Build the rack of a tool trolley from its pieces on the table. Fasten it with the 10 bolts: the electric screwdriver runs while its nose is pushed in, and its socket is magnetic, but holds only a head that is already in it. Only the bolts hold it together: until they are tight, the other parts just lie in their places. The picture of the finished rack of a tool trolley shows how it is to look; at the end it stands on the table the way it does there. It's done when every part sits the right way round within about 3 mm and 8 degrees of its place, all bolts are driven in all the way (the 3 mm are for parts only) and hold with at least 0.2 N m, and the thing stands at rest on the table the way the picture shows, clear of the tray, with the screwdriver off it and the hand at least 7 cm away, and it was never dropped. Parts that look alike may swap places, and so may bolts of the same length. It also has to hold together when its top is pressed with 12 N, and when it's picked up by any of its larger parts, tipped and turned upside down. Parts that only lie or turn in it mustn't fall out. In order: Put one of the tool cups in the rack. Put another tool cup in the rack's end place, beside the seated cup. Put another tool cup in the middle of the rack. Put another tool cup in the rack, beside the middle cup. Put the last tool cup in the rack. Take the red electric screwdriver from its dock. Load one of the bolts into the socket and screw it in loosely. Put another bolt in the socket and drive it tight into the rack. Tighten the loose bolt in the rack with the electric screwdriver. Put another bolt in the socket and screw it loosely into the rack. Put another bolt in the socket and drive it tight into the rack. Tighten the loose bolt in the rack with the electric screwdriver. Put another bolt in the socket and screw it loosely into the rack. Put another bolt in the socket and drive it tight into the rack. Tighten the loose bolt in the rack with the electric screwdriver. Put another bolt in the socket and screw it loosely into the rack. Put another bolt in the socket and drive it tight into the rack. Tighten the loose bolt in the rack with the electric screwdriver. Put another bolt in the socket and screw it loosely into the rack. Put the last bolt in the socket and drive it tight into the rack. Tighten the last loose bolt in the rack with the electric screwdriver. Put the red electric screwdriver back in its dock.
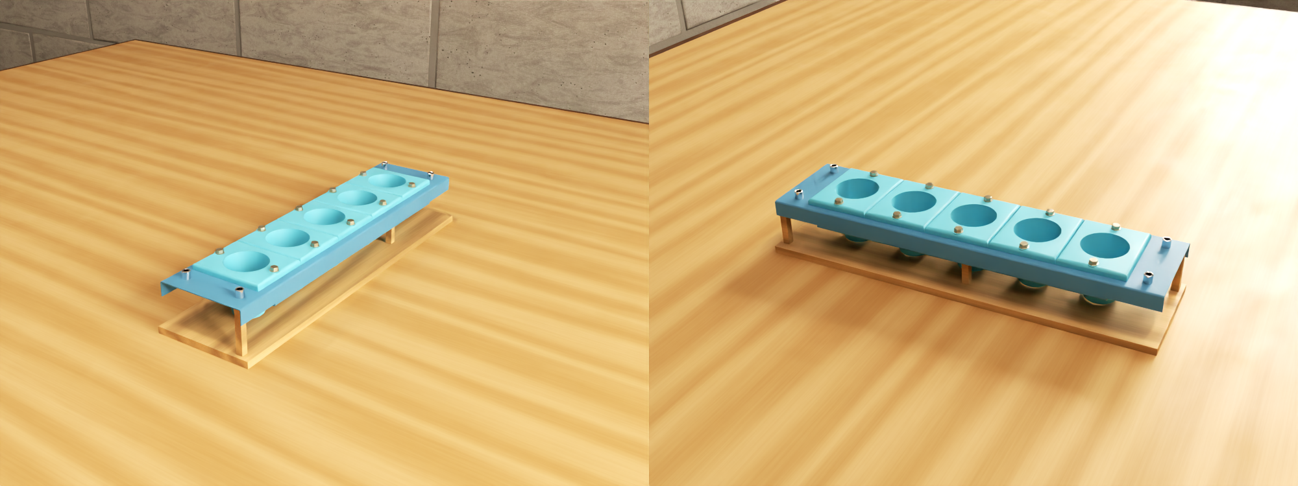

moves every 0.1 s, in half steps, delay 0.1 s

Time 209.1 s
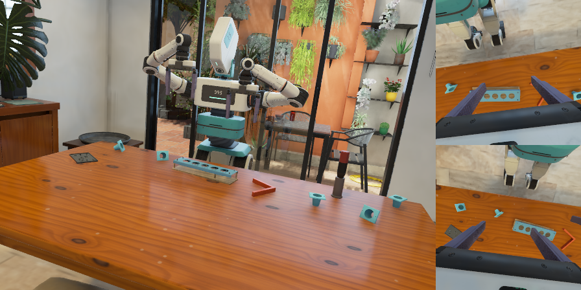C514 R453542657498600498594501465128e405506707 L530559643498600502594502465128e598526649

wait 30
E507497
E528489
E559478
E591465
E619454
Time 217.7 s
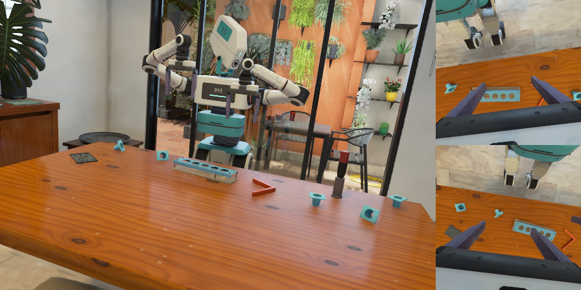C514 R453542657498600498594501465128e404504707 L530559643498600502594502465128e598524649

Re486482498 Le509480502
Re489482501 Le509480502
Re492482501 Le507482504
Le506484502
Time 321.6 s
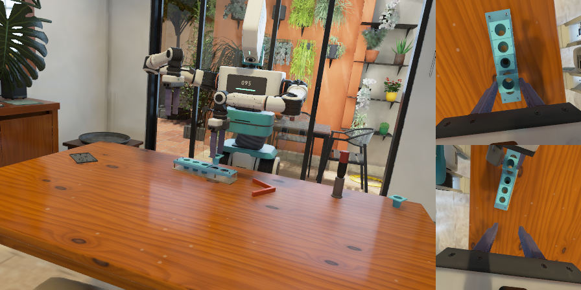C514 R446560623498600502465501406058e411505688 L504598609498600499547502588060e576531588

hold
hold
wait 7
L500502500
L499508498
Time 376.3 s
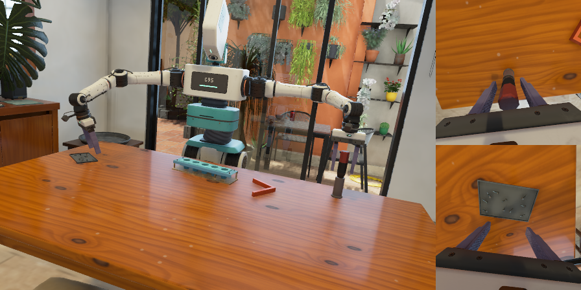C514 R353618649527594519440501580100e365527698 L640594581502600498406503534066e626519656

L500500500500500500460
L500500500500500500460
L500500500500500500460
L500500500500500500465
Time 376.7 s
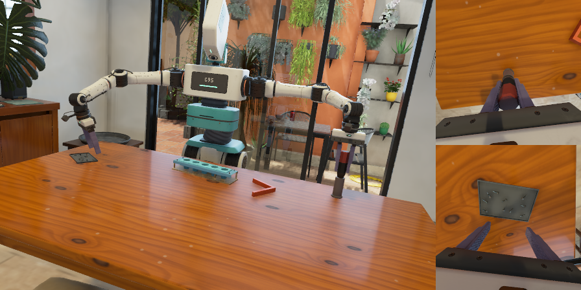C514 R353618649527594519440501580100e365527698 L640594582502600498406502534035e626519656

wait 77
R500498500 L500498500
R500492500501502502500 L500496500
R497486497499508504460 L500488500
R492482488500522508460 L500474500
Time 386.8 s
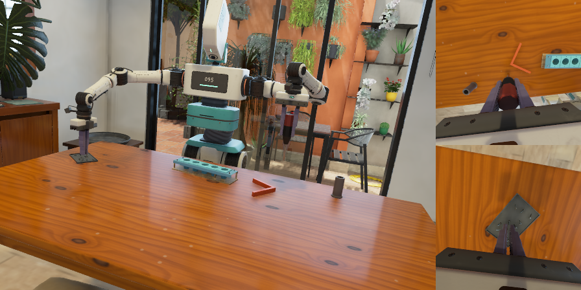C514 R346620632502600498534501594007e365525698 L573561583502600498406503534035e619520640

L397496502e456502440
L397494502
L397494502e444496441
Re499504502 L397496502e443488445
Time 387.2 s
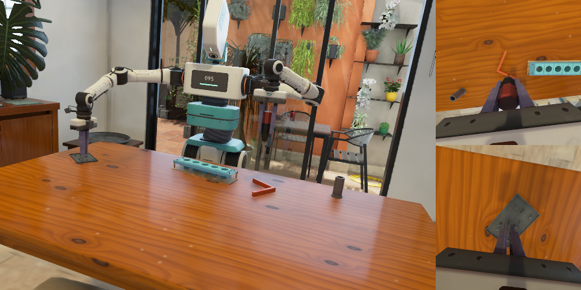C514 R346620632502600498534501594007e365524698 L550560584503600498406503534035e609521626

L397498502e440478450
L399496503e435474454
Re500498500 L397496504e432470457
L397496504e427470460
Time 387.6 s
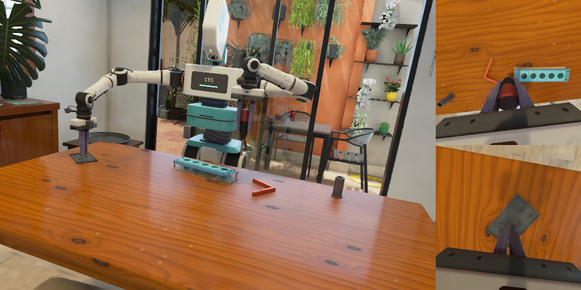C514 R346621632502600498534501594007e365525698 L528560584503600499406503534035e595516614

R500500500 L397494502
L397494504
L397494504
L399494501e411484479
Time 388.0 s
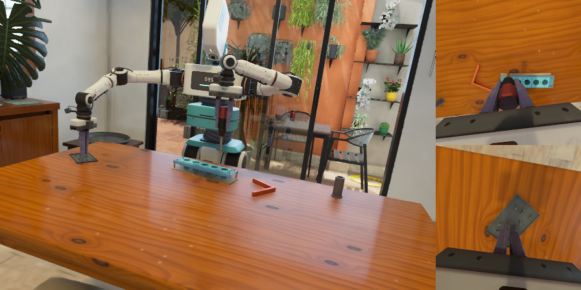C514 R346621632502600498534501594007e365525698 L505560585503600499406503534035e576512605

L399494501
L397496502
L401496501
L409494501
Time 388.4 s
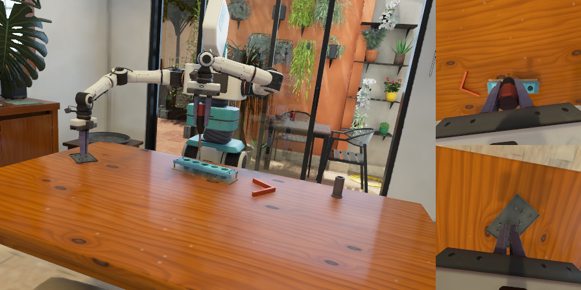C514 R346620632502600498534501594007e365525698 L482559585503600499406503534035e555509602

L423492501
L448494500
L468496498
hold
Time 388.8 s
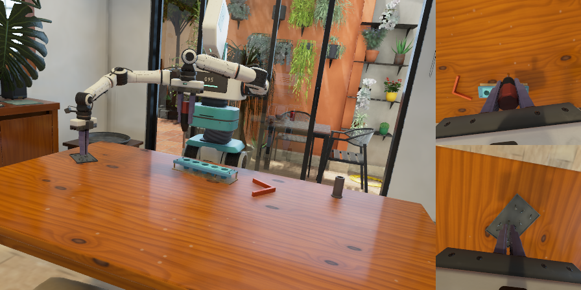C514 R346621632502600498534501594007e365525698 L467558585503600499406503534035e539508603

hold
L500498500
hold
hold
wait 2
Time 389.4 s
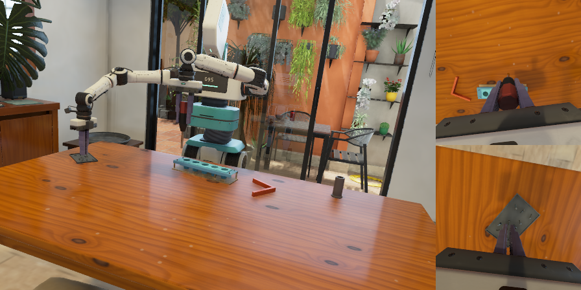C514 R346620632502600498534501594007e365525698 L466558585502600498406503534035e537508603

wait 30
R500502500
R500504500500502500500
R500506500500504500500
R499510498500506500500
R499512498500506500500
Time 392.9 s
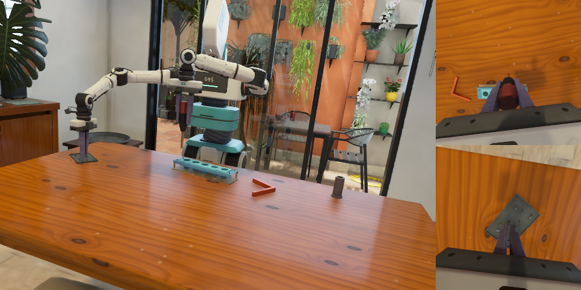C514 R346622632502600498536501593007e365525698 L466558585502600498406503534035e537508603

R500510500
R498510501500502500500
R498510501
R500510500
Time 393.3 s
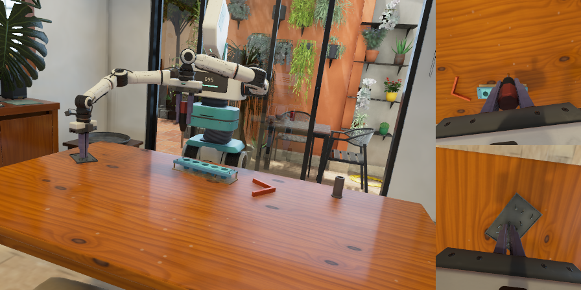C514 R346624631502600498538501592007e365526697 L466558585502600498406503534035e537508603

R500506500
R500504500
R500504500
R500506500
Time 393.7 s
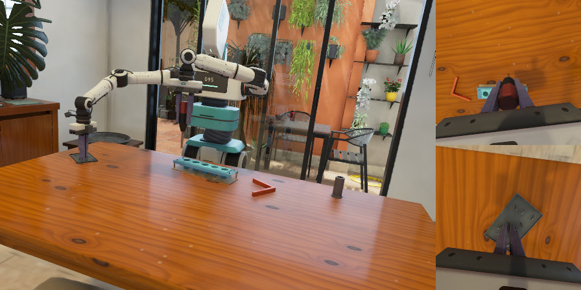C514 R346626631502600498538501592007e365527696 L466558585502600498406503534035e537508603

R500506500
R502506499
R500508500
R500500500
hold
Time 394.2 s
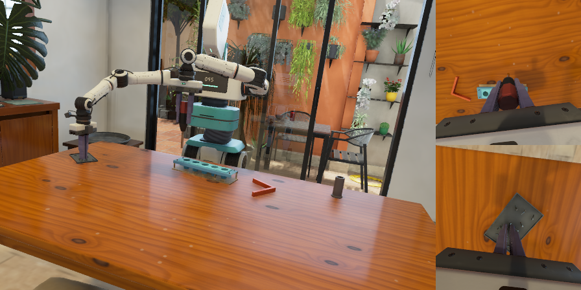C514 R346626631502600498538501592007e366528696 L466558585502600498406503534035e537508603

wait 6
R500502500
R500504500500500500493
hold
hold
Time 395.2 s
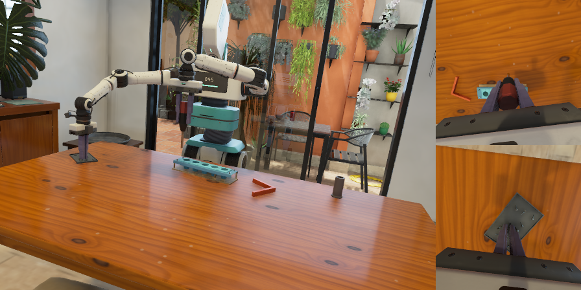C514 R346626631502600498538501592007e366528696 L466558585502600498406503534035e537508603

hold
hold
hold
hold
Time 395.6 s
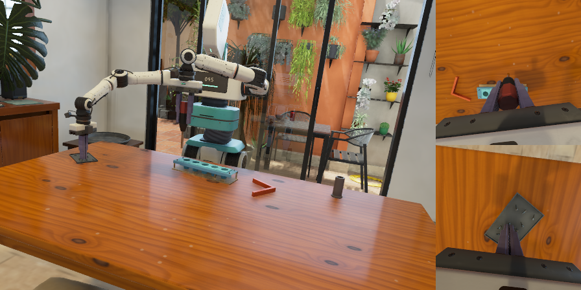C514 R346626631502600498538501592002e366528696 L466558585502600498406503534035e537508603

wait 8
R502498501
R502492501
R504478499499498498500
R510468497497494497500
R525466491493480491500
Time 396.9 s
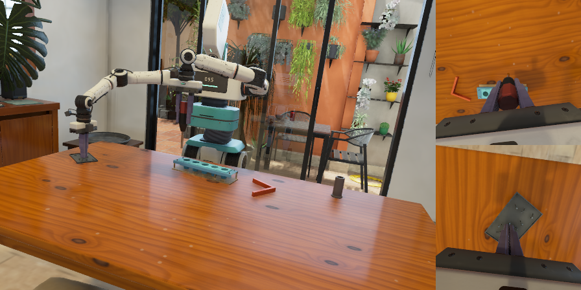C514 R347623631503600497537501593002e365527697 L466558585502600498406503534035e537508603

R548468485487464485500
R568476475482452480500
R581486469475442478500
R592490466469434478500
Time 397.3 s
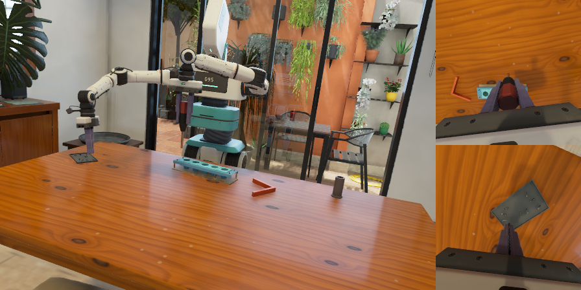C514 R356617628513599491514507599002e364525701 L466558585502600498406503534035e537508603

R600490466465430479500
R604488463459430480500
R602488463453432482500
R598488464450436483500
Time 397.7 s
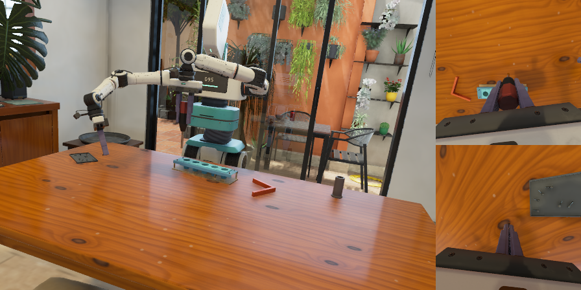C514 R380615620539589477462538584002e363529704 L466558585502600498406503534035e537508603

R592488466448440485500
R594488465443444491500e505528503
R599486466438446492500
R600484466434448494500
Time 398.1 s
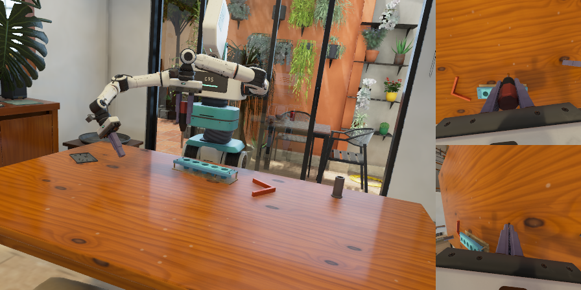C514 R398613613557575468439565545002e364535705 L466558585502600498406503534035e537507603

R598484464431450497500
R594484465429456497500
R593486468429462499500
R593486468428468501500
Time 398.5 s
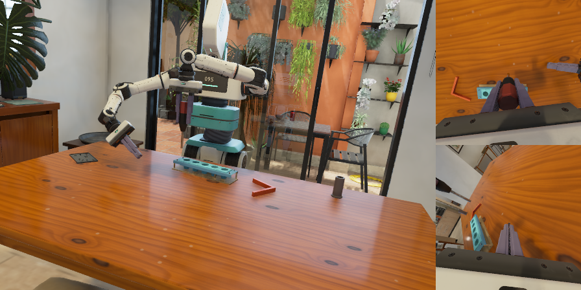C514 R422609603575551458437574476002e368546704 L466558585502600498406503534035e537507603

R594484465424472503500
R595482467419476502500
R595482467418480502500
R589484469422486505500
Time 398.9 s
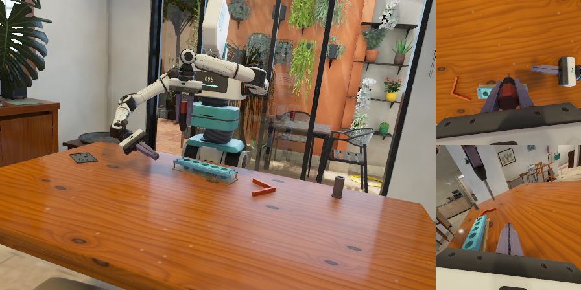C514 R442606594584525452446544428002e377562701 L466558585502600498406503534035e537507603

R581486471433492504500e564560476
R570488474449496504500
R559490475466498503500
R547492476482500501500
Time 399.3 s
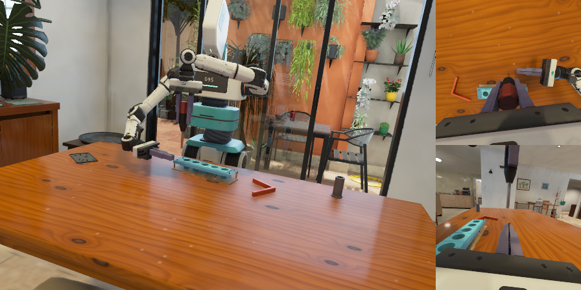C514 R459602587586505450450506414002e391576696 L466558585502600498406503534035e537508603

R536496482
R523496487498500501500
R516496491
R509498495
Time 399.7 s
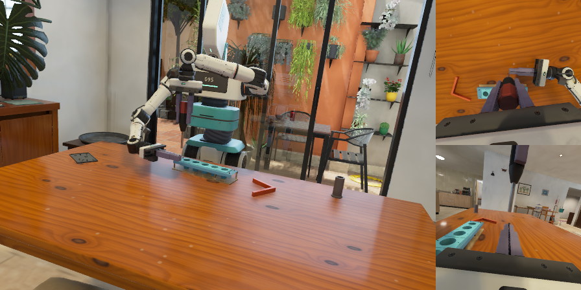C514 R466601583587502450450500413002e397578692 L466558585502600498406503534035e537508603

hold
R500500500
hold
hold
R500500500500500500509
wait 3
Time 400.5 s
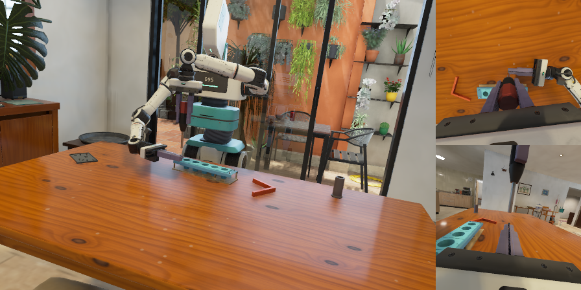C514 R467601582587502450450500413002e397578691 L466558585502600498406503534035e537508603

hold
hold
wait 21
L500500500
L498508499
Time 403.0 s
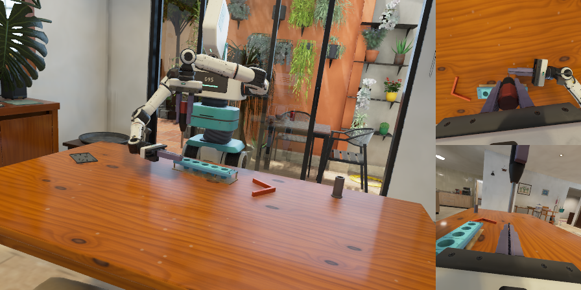C514 R467601582587502450450500413002e397578691 L466558585502600498406503534035e537508603

L497516497
L497520497
L498518499
L498514501
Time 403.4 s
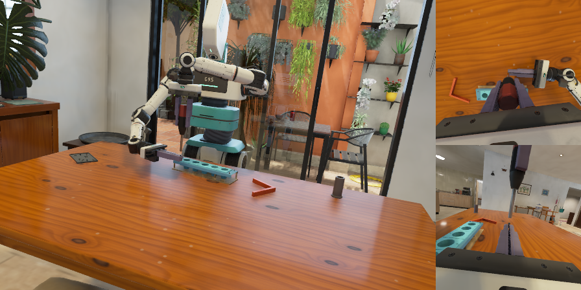C514 R467601582587502450450500413002e397578691 L466563584502600498406503534035e537509603

R500498500 L498508501
L499506498
L500506500
L500506500
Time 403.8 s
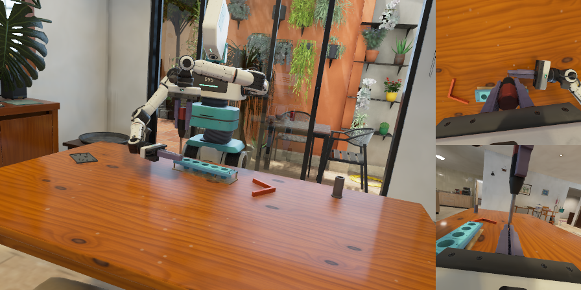C514 R467600582587502450450500413002e397578691 L465565584502600498406503534035e537511603

L500506500
L500508500
L501508502
R500494500499500498509 L501506502
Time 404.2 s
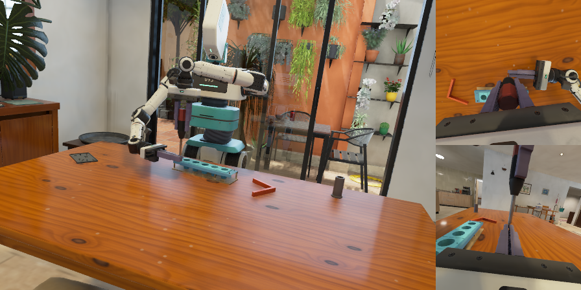C514 R467601582586503450450501414003e397578691 L465566584502600498406503534035e537511603

hold
L504500499
L504496499
L504496499
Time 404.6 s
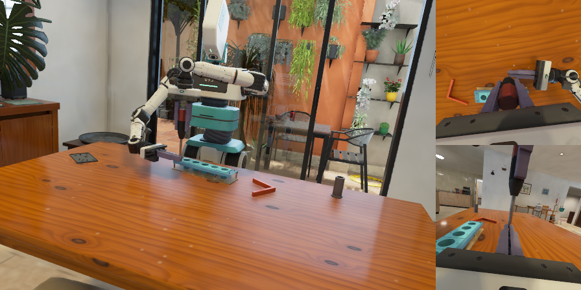C514 R467601582586503450450501414003e397578691 L465566584502600498406502534035e537512603

L504498499
L502502499
R501500502 L502506499
L502508499
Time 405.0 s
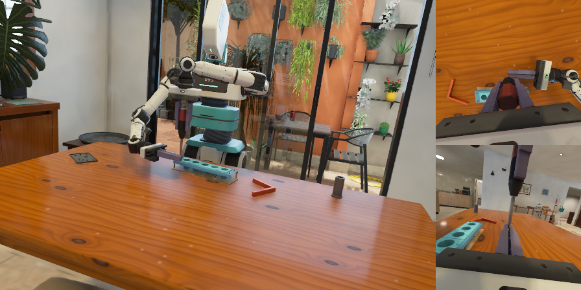C514 R467601582586503450450501414003e397578691 L466566584502600499406502534035e537511603

L502510499
L500510500
L500508500
hold
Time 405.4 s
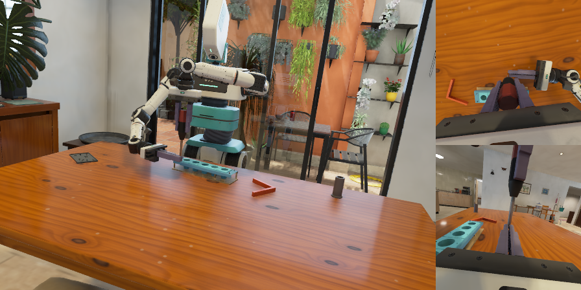C514 R467601582586503450450501414003e397578691 L466568584502600499406502534035e538512603

hold
hold
hold
hold
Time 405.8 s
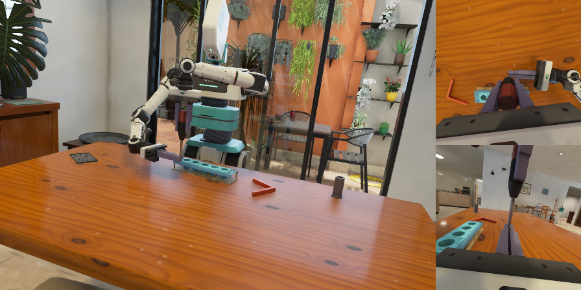C514 R467601582586503450450501414003e397578691 L466568584502600499406502534035e538512603

hold
L500506500
hold
hold
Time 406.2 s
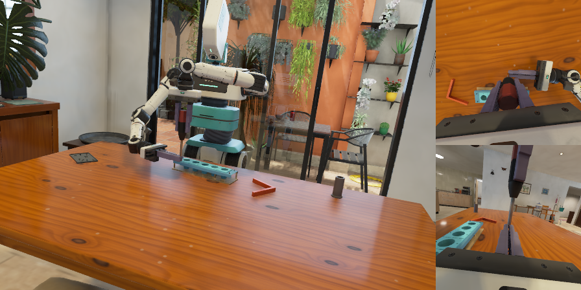C514 R467601582586504450450501414003e397578691 L466568584502600498406503534035e537512603

R500494500498500499500
R500496500
R500496500498498499514
R502496499499498496513
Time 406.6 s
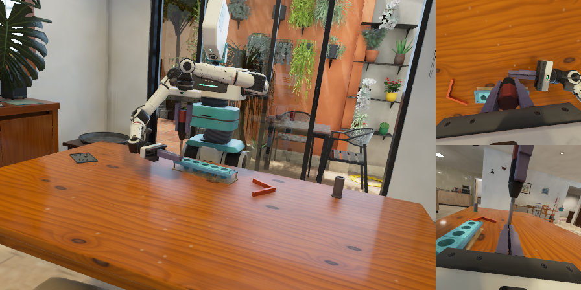C514 R467601582586504450450500414003e397578691 L466568584502600498406503534035e537512603

R502496501499500498500
hold
L500496500
hold
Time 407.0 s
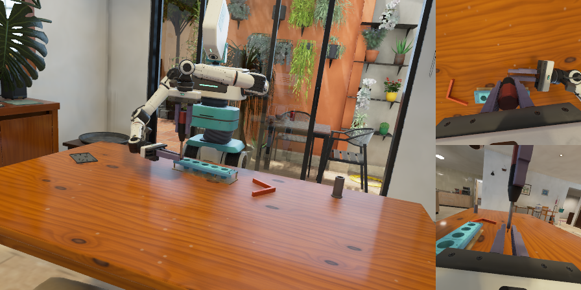C514 R467600582586503450450500414016e397578691 L466569584502600498406503534035e538513603

hold
hold
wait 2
R500500500
hold
